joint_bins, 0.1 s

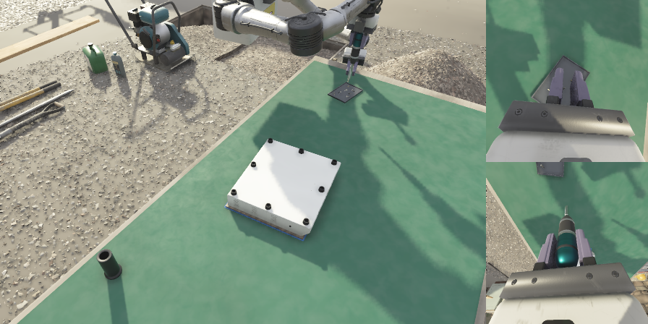R joints 96 27 -84 100 97 -98 -12, 504 -76 311, 0 0 -100, 100 -7 0, 31. L joints 33 39 -46 107 88 -55 135, 483 89 102, 11 -84 -53, -99 -12 -2, 16. Torso joints 296. Base. Camera 667 -1350 878, -32 63 -70, 89 45 -1

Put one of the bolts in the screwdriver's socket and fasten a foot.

127 139 127 131 127 129 130 0 133 126 124 124 126 120 126 32 130 128 128 128
